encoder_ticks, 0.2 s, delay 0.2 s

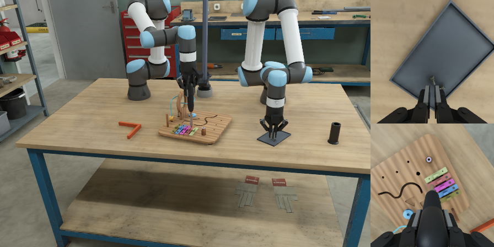R joints 32 16 90 107 90 165, 495 10 226, 1 1 -100, 74 -68 1, 30. L joints -15 14 124 138 90 -10, 540 405 42, -1 0 -100, -9 100 0, 6. Camera 1915 318 796, -87 -21 -46, -21 98 -5
2412,2229,3071,3260,3072,3920,30,1882,2207,3464,3620,3072,1938,6

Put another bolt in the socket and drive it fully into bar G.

2412,2231,3075,3266,3072,3920,21,1881,2217,3468,3635,3071,1967,8
